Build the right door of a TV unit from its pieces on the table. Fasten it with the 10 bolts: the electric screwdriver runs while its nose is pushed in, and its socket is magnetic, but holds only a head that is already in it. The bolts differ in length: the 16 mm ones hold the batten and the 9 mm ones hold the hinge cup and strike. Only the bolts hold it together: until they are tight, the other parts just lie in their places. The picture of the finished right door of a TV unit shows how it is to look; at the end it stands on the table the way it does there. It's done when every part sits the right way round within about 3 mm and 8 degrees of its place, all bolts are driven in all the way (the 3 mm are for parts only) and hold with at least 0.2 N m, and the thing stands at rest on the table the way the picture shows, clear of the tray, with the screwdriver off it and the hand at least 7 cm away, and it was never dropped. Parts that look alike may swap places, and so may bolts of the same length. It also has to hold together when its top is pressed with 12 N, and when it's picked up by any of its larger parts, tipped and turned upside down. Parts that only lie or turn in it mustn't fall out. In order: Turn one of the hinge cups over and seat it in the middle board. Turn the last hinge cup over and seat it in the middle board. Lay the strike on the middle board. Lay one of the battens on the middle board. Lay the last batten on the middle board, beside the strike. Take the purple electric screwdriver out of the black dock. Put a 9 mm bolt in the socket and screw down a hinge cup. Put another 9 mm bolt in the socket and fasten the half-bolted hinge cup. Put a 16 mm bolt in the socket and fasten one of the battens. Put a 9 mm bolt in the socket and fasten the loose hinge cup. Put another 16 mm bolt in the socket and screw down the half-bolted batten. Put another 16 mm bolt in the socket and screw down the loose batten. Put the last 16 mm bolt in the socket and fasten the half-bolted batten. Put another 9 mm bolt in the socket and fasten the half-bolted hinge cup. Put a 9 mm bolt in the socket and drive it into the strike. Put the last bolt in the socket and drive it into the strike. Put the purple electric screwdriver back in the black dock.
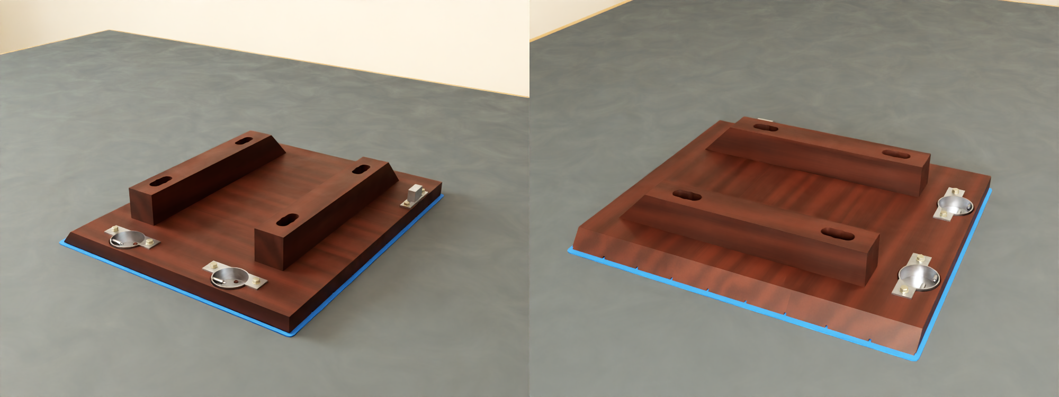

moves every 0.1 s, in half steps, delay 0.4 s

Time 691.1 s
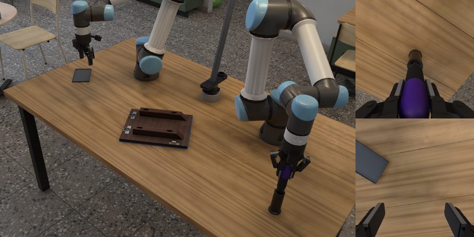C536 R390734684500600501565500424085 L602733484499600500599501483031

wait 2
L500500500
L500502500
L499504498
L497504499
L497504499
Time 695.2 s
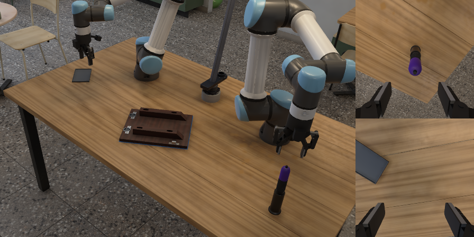C536 R390734684500600501565500424085 L601707485499600499599501483069

hold
hold
hold
hold
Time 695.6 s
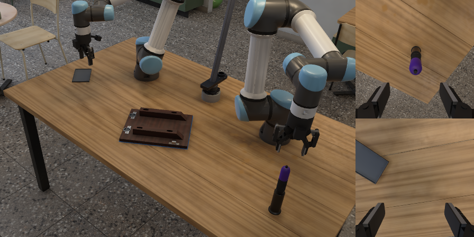C536 R390734684500600501565500424085 L601706485498600500599502483073

hold
hold
hold
hold
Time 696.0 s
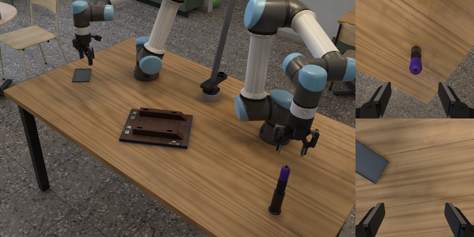C536 R390734684500600501565500424085 L601706485498600500599502483070

hold
hold
hold
hold
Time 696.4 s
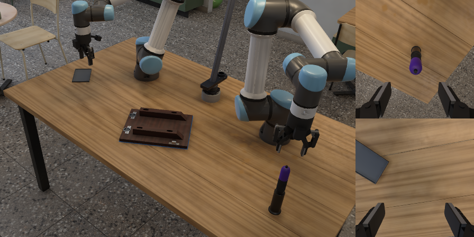C536 R390734684500600501565500424085 L601706485498600500599502483070

hold
hold
hold
hold
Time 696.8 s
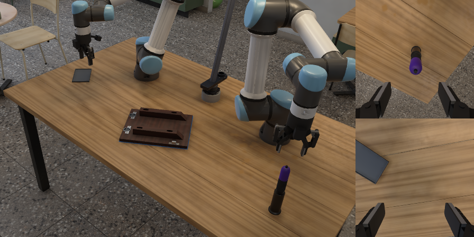C536 R390734684500600501565500424085 L601706485498600500599502483070

done
